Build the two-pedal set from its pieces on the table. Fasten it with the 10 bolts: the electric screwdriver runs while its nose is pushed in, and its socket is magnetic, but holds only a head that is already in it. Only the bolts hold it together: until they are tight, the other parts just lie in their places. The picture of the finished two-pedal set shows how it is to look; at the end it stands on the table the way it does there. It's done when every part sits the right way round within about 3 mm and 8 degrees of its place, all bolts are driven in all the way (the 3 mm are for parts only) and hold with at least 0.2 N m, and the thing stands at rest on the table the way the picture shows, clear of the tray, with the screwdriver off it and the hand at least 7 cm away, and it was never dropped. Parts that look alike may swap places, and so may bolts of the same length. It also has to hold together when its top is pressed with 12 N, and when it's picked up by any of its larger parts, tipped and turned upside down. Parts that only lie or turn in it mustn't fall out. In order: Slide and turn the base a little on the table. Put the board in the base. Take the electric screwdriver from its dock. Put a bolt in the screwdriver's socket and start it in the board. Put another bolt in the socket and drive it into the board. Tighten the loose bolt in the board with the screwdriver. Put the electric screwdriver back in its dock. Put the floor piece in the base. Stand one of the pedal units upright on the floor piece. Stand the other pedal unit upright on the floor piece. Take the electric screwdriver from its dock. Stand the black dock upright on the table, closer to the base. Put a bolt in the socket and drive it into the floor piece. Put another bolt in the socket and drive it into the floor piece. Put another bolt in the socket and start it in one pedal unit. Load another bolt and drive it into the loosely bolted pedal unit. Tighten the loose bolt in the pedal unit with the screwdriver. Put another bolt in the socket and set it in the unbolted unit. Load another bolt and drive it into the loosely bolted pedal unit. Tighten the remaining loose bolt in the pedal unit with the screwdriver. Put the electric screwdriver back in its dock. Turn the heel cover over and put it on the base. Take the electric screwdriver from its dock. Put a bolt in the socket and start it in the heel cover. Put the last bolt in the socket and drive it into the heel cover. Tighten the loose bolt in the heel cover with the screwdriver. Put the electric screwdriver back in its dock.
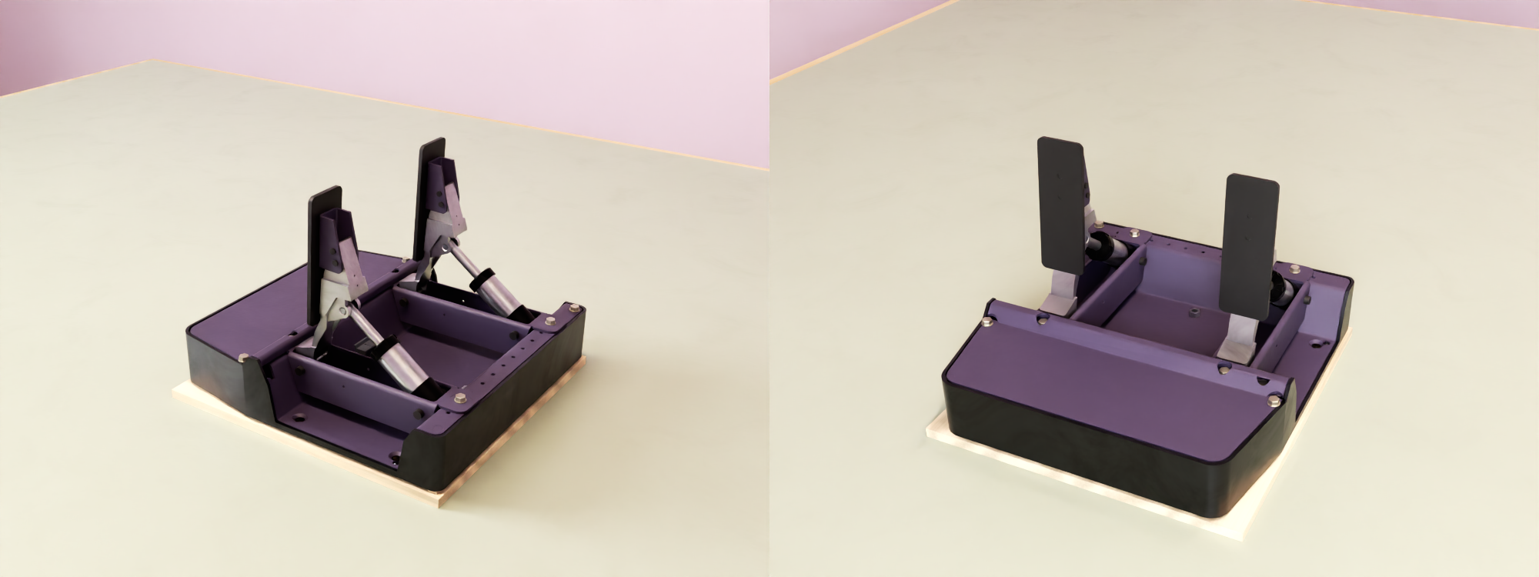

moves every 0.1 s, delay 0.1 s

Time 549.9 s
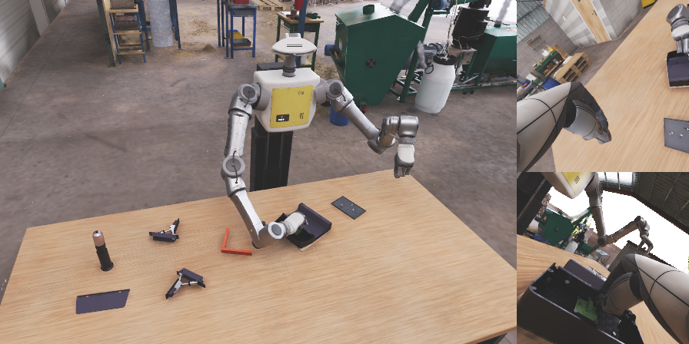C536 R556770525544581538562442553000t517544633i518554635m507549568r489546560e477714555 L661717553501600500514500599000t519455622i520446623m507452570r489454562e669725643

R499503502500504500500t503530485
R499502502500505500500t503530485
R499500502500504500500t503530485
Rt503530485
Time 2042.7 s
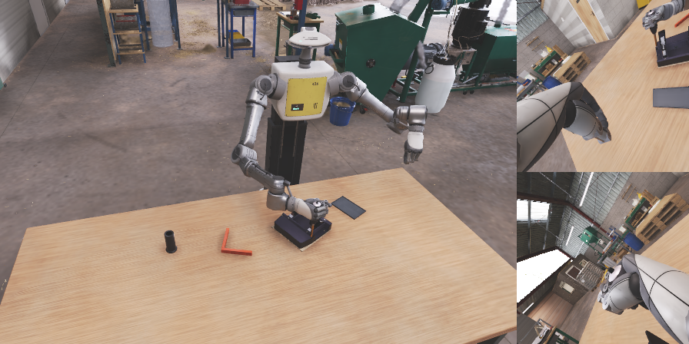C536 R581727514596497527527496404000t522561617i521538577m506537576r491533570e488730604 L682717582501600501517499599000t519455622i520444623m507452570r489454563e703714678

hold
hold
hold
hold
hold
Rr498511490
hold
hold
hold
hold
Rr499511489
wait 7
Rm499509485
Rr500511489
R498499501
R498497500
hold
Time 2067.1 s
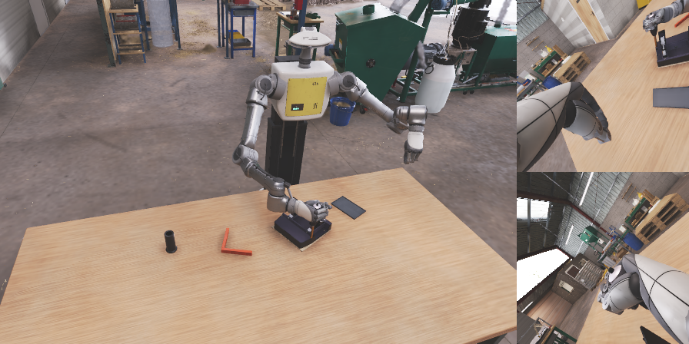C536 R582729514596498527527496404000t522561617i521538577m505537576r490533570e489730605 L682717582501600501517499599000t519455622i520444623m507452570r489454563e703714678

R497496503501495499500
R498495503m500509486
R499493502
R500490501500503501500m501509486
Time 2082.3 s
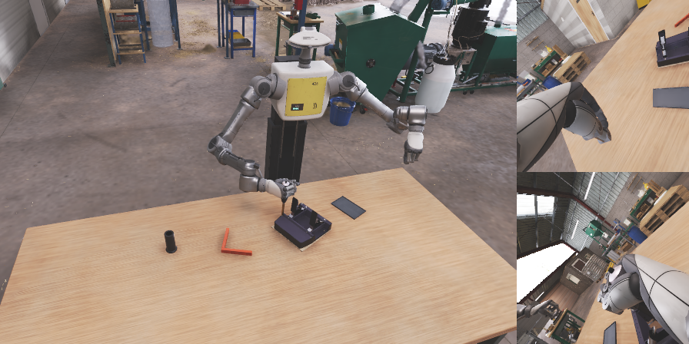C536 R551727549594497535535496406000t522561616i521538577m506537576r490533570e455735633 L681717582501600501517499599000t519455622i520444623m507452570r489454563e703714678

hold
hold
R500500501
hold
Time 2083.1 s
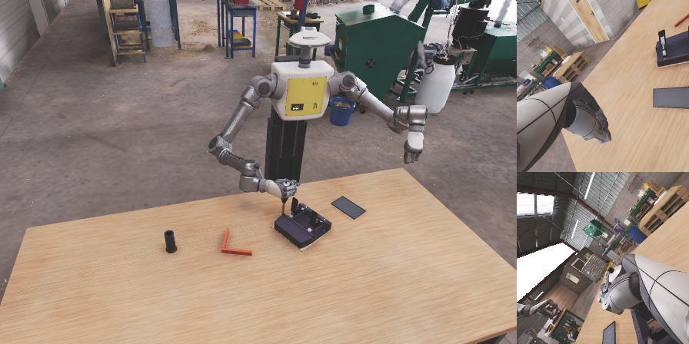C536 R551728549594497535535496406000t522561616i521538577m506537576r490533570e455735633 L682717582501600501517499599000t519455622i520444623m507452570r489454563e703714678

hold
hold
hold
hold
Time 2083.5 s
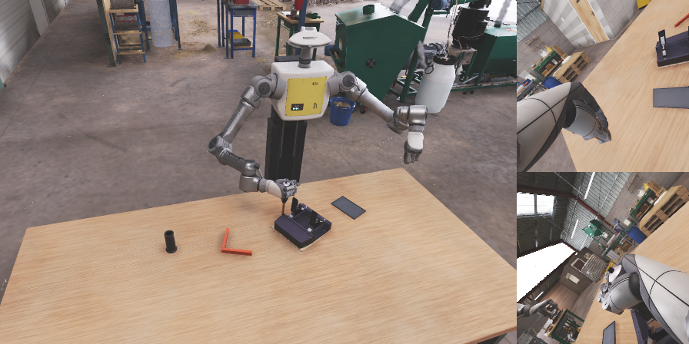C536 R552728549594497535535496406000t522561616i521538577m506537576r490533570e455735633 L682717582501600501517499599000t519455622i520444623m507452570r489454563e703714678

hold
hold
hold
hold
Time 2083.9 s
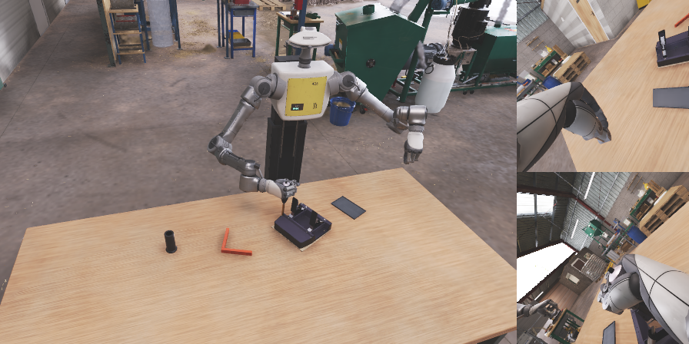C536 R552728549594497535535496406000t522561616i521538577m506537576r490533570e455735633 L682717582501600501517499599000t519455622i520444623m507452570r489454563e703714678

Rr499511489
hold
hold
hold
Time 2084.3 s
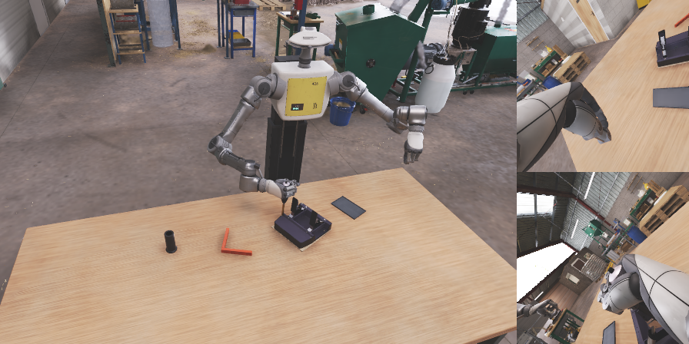C536 R552728549594497535535496406000t522561616i521538577m506537576r490533570e455735633 L682717582501600501517499599000t519455622i520444623m507452570r489454563e703714678

hold
R499499501
R498498501
R498496501m501509486e498497498
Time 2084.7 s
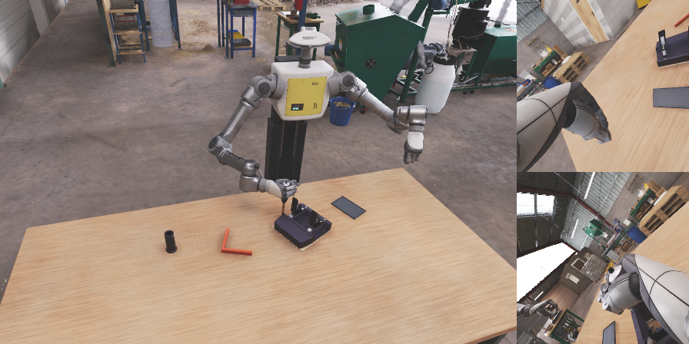C536 R551728549594497535535497406000t522561616i521538577m506537576r490533570e455735633 L682717582501600501517499599000t519455622i520444623m507452570r489454563e703714678

hold
R500498501
R500500502
R500500502
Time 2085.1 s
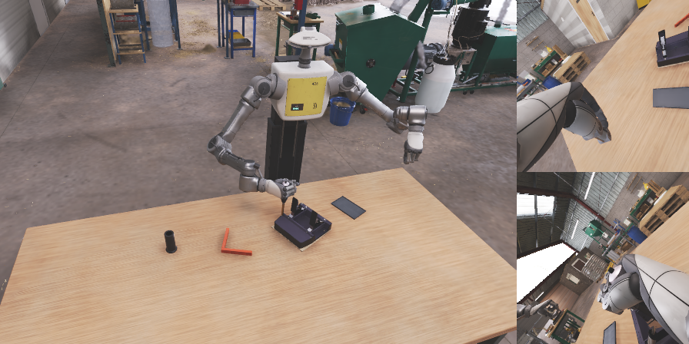C536 R551727549594497535535496406000t522561616i521538577m506537576r490533570e455735633 L681717582501600501517499599000t519455622i520444623m507452570r489454563e703714678

Ri501511482
hold
Rm500509486
hold
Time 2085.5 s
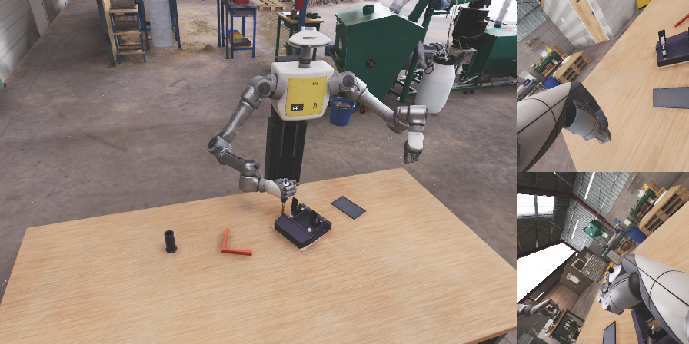C536 R551728549594497535535496406000t522561616i521538577m506537576r490533570e455735633 L681717582501600501517499599000t519455622i520444623m507452570r489454563e703714678

hold
R499499501
hold
hold
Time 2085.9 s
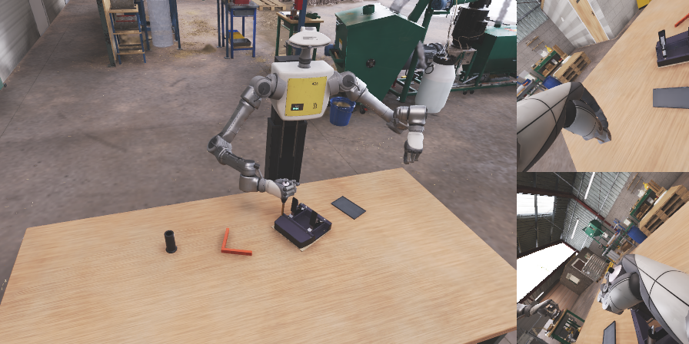C536 R551728549594497535535496406000t522561617i521538577m506537576r490533570e455735633 L681717582501600501517499599000t519455622i520444623m507452570r489454563e703714678

hold
Rr499511490
hold
hold
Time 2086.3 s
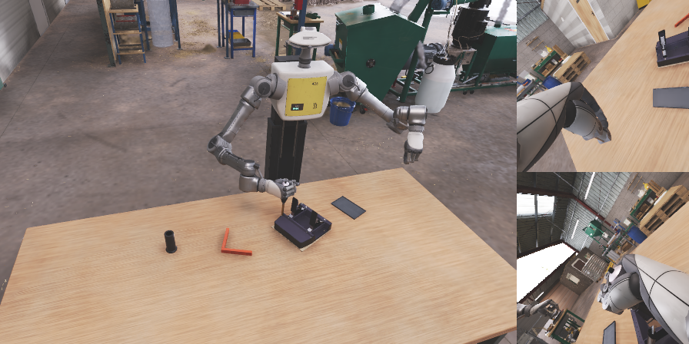C536 R551728549594497535535496406000t522561617i521538577m506537576r490533570e455735633 L681717582501600501517499599000t519455622i520444623m507452570r489454563e703714678

hold
hold
hold
hold
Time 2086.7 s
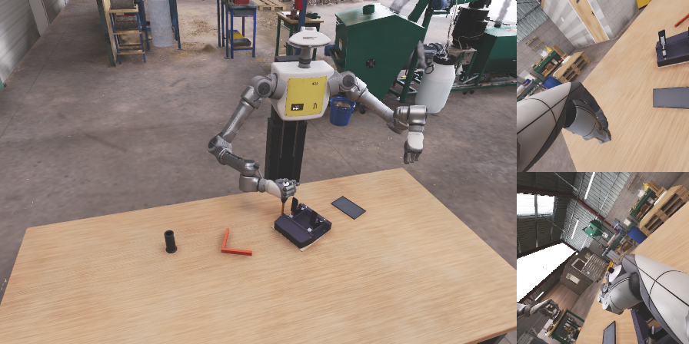C536 R551728549594497535535496406000t522561617i521538577m506537576r490533570e455735633 L681717582501600501517499599000t519455622i520444623m507452570r489454563e703714678

hold
hold
hold
hold
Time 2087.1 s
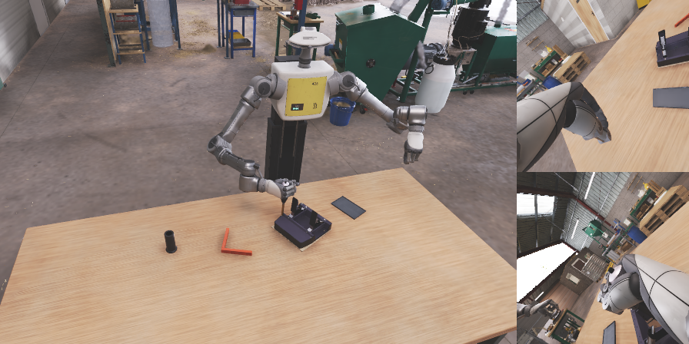C536 R551728549594497535535496406000t522561617i521538577m506537576r490533570e455735633 L681717582501600501517499599000t519455622i520444623m507452570r489454563e703714678

hold
Ri502511483
hold
R499498500
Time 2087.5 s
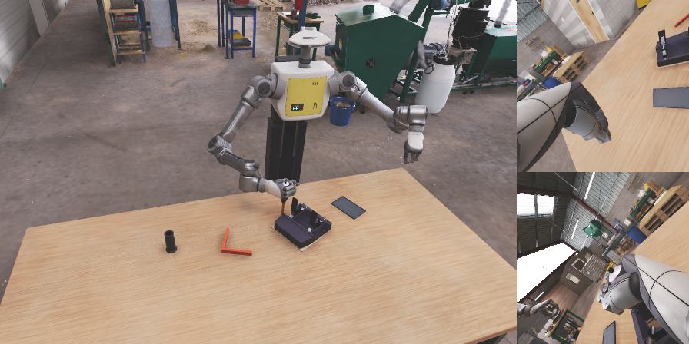C536 R551728549594497535535496406000t522561616i521538577m506537576r490533570e455735633 L681717582501600501517499599000t519455622i520444623m507452570r489454563e703714678

R499496500
R499497500
Rm500509487
R499500501
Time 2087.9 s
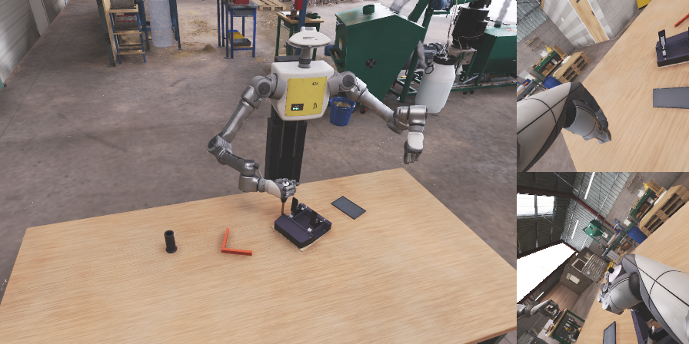C536 R551727548594497535535497406000t522561616i521538577m506537576r490533570e455735633 L681717582501600501517499599000t519455622i520444623m507452570r489454563e703714678

R500500501
R500500501
hold
hold
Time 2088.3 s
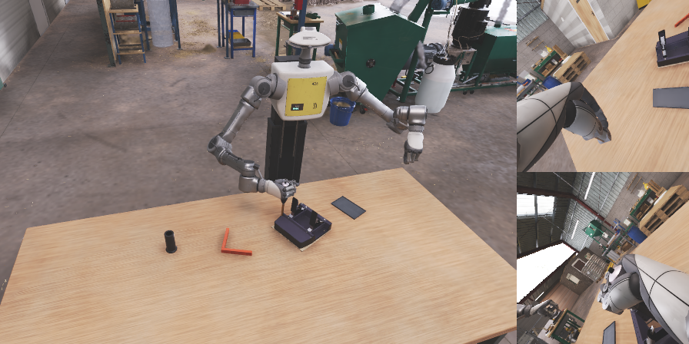C536 R551728548594497535535496406000t522561616i521538577m506537576r490533570e455735633 L681717582501600501517499599000t519455622i520444623m507452570r489454563e703714678

Ri501511483
hold
hold
hold
R500500502
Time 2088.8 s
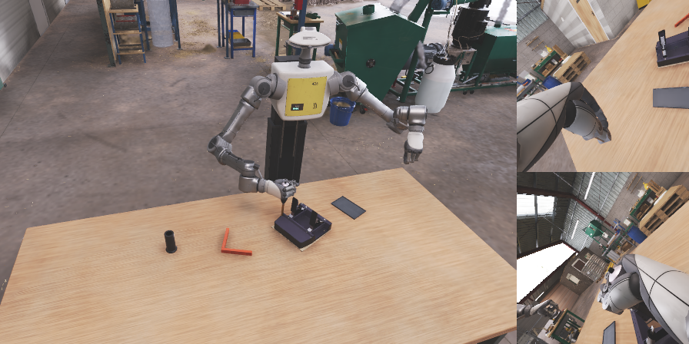C536 R551728548594497535535496406000t522561616i521538577m506537576r490533570e455735633 L681717582501600501517499599000t519455622i520444623m507452570r489454563e703714678

R501502502
R501503502
R501504502
R500504502
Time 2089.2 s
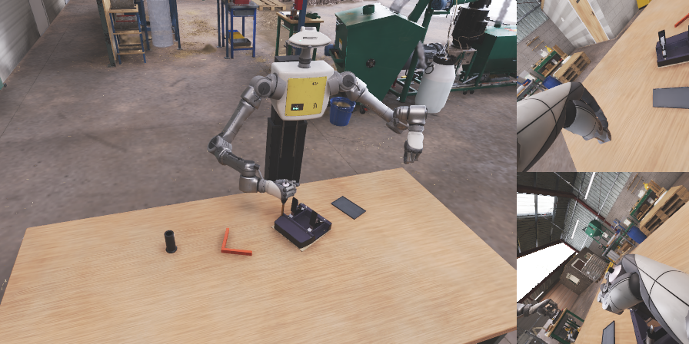C536 R551729549594498535535496406000t522561616i521538577m506537576r490533570e456735633 L681717582501600501517499599000t519455622i520444623m507452570r489454563e703714678

R500503501
hold
hold
R499502501
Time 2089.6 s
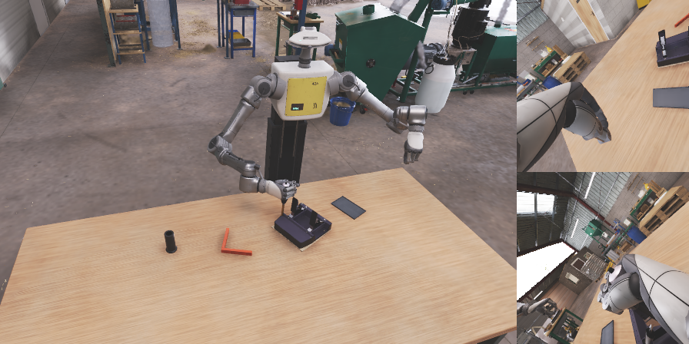C536 R551729549594498535535496406000t522561616i521538577m506537576r490533570e456735633 L682717582501600501517499599000t519455622i520444623m507452570r489454563e703714678

hold
hold
hold
R499502501
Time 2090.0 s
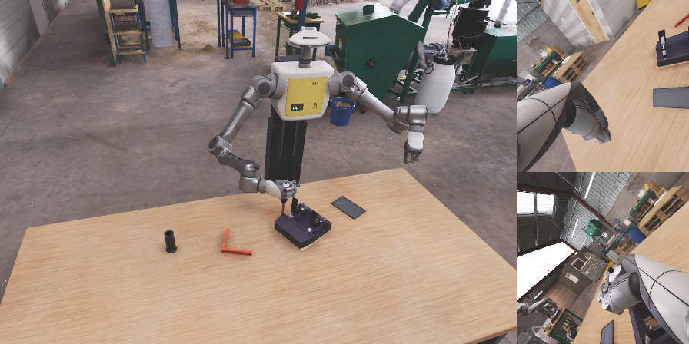C536 R551729549594498535535496406000t522561616i521538577m506537576r490533570e455735633 L682717582501600501517499599000t519455622i520444623m507452570r489454563e703714678

hold
hold
hold
R499502501r500511489
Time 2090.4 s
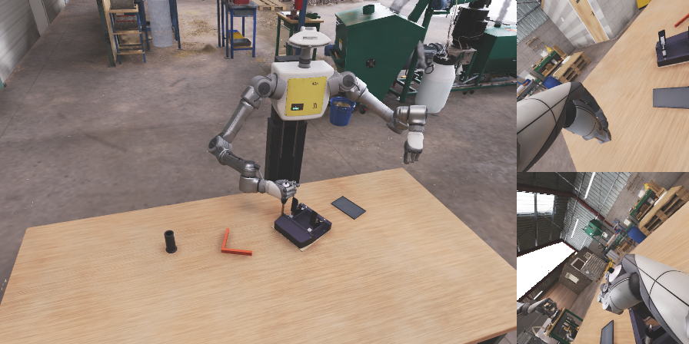C536 R551729549594498535535496406000t522561616i521538577m506537576r490533570e456735633 L682717582501600501517499599000t519455622i520444623m507452570r489454563e703714678

hold
R500502501m499509486
hold
R499502501
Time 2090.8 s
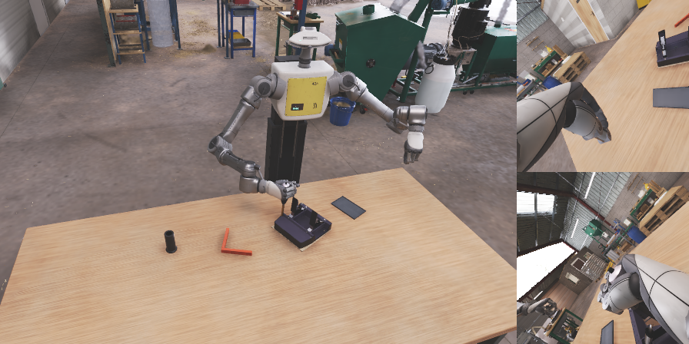C536 R551730549594498535535496406000t522561616i521538577m506537576r491533570e456736633 L682717582501600501517499599000t519455622i520444623m507452570r489454563e703714678

R499502501
Rm500509486r499511490
Ri501511482
R499502501
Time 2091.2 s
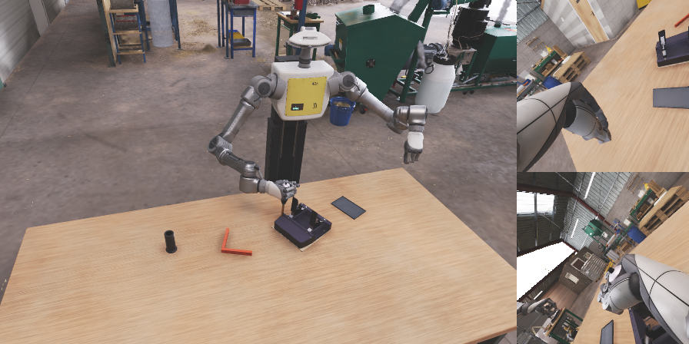C536 R551730549594498535535496406000t522561616i521538577m506537576r491533570e456736633 L682717582501600501517499599000t519455622i520444623m507452570r489454563e703714678

hold
R500502501
hold
R499502501
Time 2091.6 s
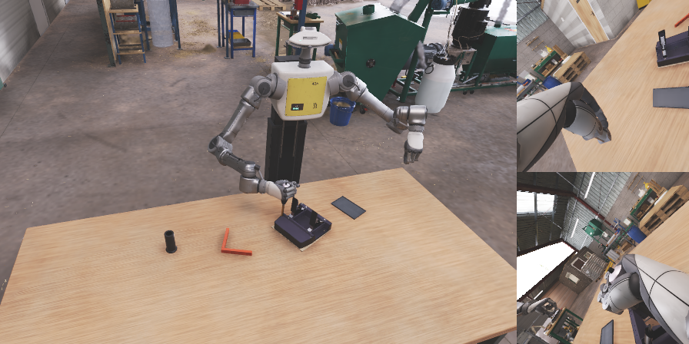C536 R552730549593498536535496407000t522561617i521538577m506537576r491533570e456736633 L682717582501600501517499599000t519455622i520444623m507452570r489454563e703714678

hold
Ri501511483
Rm500510487r498511490
hold
hold
Rr499511490
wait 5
Rm501509487
R499501501
R498498500
R498496501501499499500
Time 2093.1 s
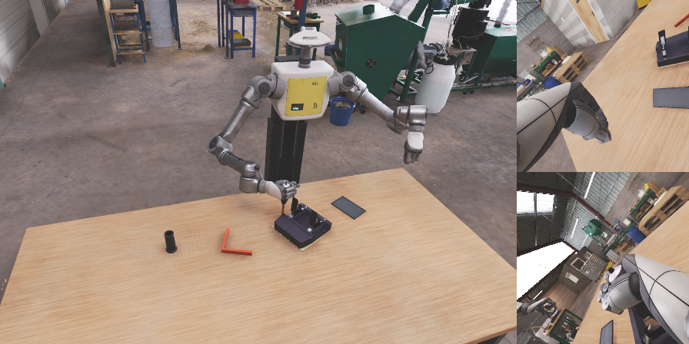C536 R552730549594498535535496406000t522561617i521538577m506537576r490533570e456736633 L682717582501600501517499599000t519455622i520444623m507452570r489454563e703714678

R498496502501496499500
R498495503500495499500
R498494503
R499493502499500500500m500509487
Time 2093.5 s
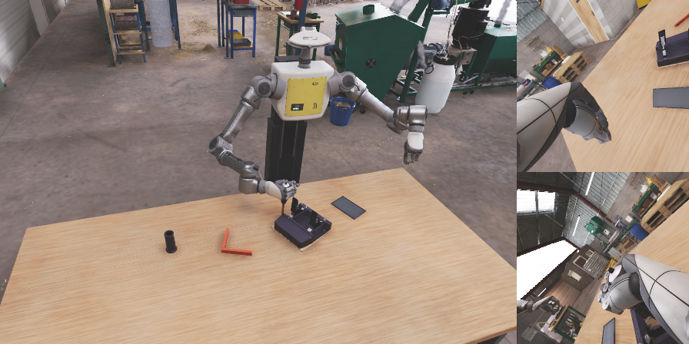C536 R551729549592497539539497408000t522561617i521538577m506537576r490533570e456735632 L681717581501600501517499599000t519455622i520444623m507452570r489454563e703714678

R500492500500504501500r500511490
R500490498500505501500
R500487500
R500488501
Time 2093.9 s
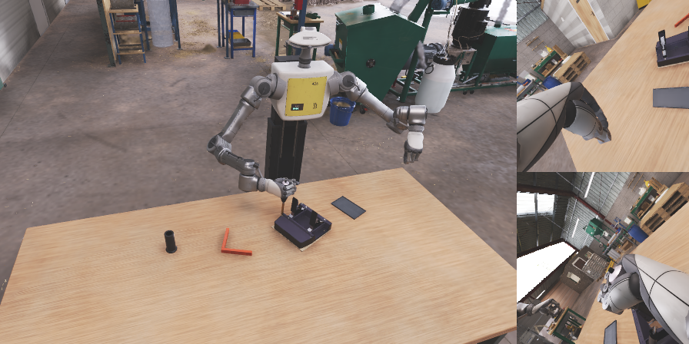C536 R551726549593497536536497407000t522561617i521538577m506537576r491533570e454734632 L681717582501600501517499599000t519455622i520444623m507452570r489454563e703714679

hold
R500497501
hold
hold
hold
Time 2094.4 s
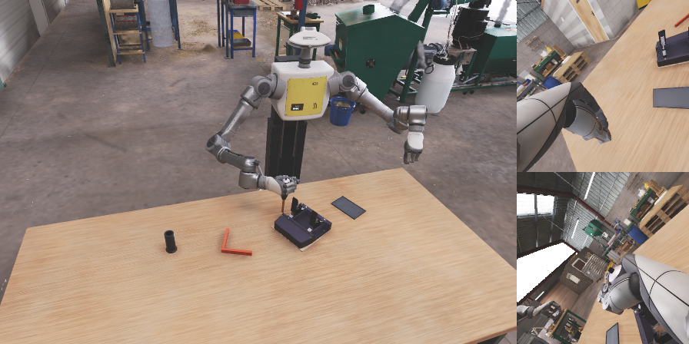C536 R551723549593497536535497407000t522561617i521538577m506537576r490533570e453733632 L681717582501600501517499599000t519455622i520444623m507452570r489454563e703714678

Rr499511489
hold
hold
hold
hold
hold
hold
Rr499511490
hold
Ri502511483
hold
Rm500509487
hold
hold
hold
Ri501511483
hold
hold
hold
hold
hold
hold
hold
hold
hold
hold
hold
hold
hold
hold
hold
hold
hold
hold
hold
hold
hold
hold
Rm499509486
hold
hold
hold
hold
Rm500509486
hold
hold
Ri501511484
hold
Rm501509486
hold
hold
hold
hold
hold
hold
hold
Ri502511483
hold
hold
hold
hold
Rm500509487r498511489
hold
Ri501511483
hold
Rr499511490
hold
hold
hold
hold
Rr500511489
hold
hold
hold
hold
Rr499511490
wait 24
Rm499509486
hold
hold
Rm500509486
hold
hold
hold
hold
hold
hold
hold
Rm501509486
hold
hold
hold
hold
hold
hold
hold
hold
hold
hold
hold
Rm500509486
hold
hold
hold
R500495502
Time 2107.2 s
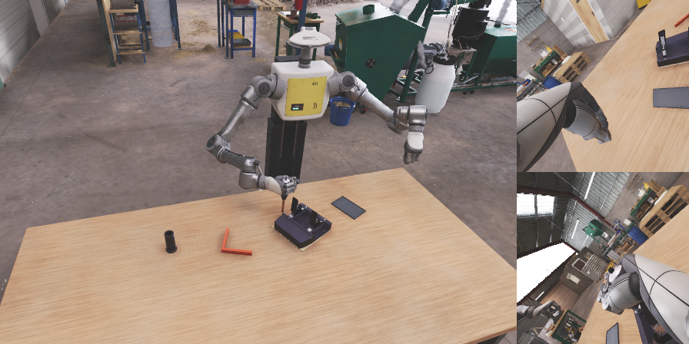C536 R551723549593497536535497407000t522561617i521538577m506537576r490533570e453733632 L681717582501600501517499599000t519455622i520444623m507452570r489454563e703714678

R500491502
R500487502e495493495
R500485501
R499485501
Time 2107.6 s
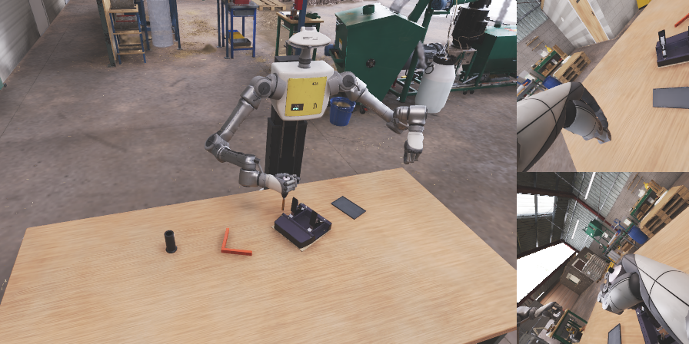C536 R551719549593497536535497407000t522561617i521538577m506537576r490533570e451731631 L681717582501600501517499599000t519455622i520444623m507452570r489454563e703714678

R499487502
R500491502
hold
hold
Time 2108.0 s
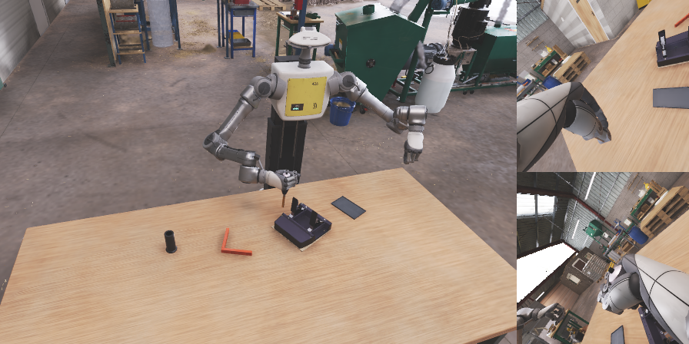C536 R551715549593497536535497407000t522561617i521538577m506537576r490533570e450729630 L681717582501600501517499599000t519455622i520444623m507452570r489454563e703714678

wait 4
Ri502511482
B500494500
B500483500
B500470500
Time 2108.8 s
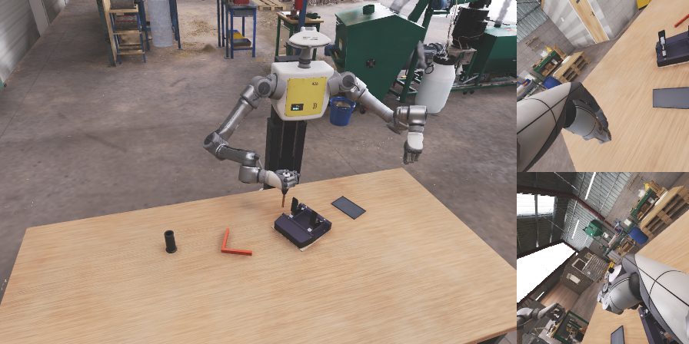C536 R550715549593497536535497407000t522561617i521538577m506537576r490533570e449729630 L681717582501600501517499599000t519455622i520444623m507452570r489454563e703714678

B500458500
B500448499
Ri501511482r498511489 B501441499
B501436500
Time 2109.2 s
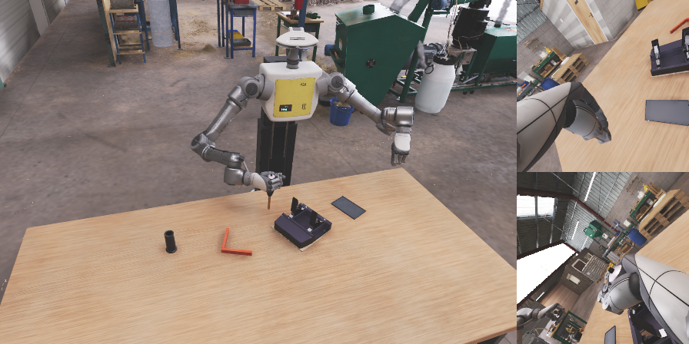C536 R531715544594497535535497406000t522561617i521538577m506537576r490533570e434729626 L662717577501600501517499599000t519455622i520444623m507452570r489454563e687714674

B501434500
B500436499
B500441499
Rm500509487r499511490 B500448500
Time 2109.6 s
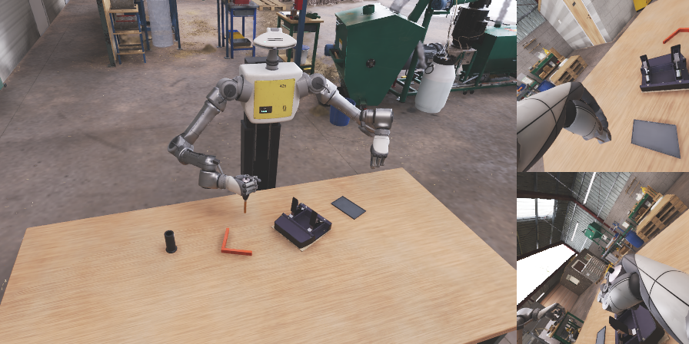C536 R505716537594497535535497406000t522561617i521538577m506537576r490533570e408729619 L635717569501600501517499599000t519455622i520444623m507452570r489454563e661714667

B500457500
B500469500
Rr500511489 B500482500
hold
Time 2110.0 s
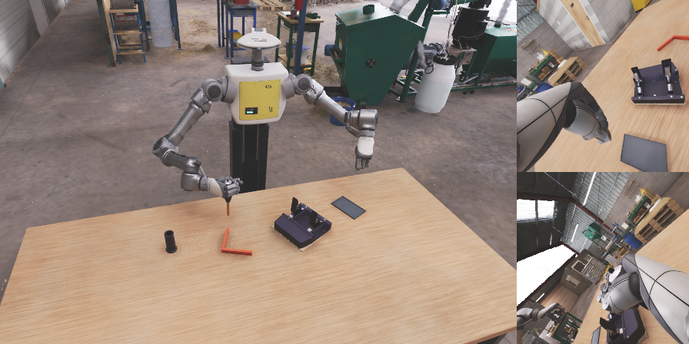C536 R488716533593496535535497406000t522561617i521538577m506537576r490533570e390729615 L619717566501600501517499599000t519455622i520444623m507452570r489454563e643714663

hold
hold
Rr499511490
Ri501511483
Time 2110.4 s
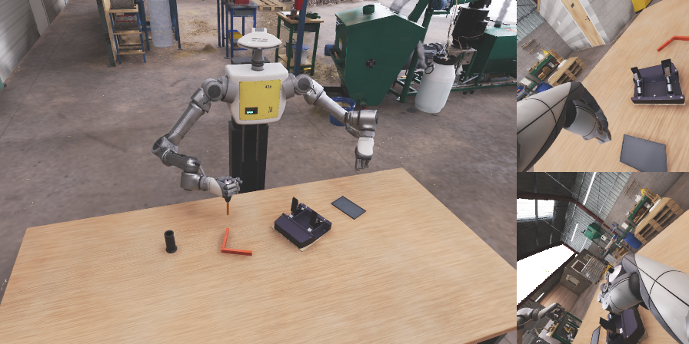C536 R489715533594497535535497406000t522561617i521538577m506537576r490533570e388729614 L620717566501600501517499599000t519455622i520444623m507452570r489454563e641714662

hold
hold
hold
hold
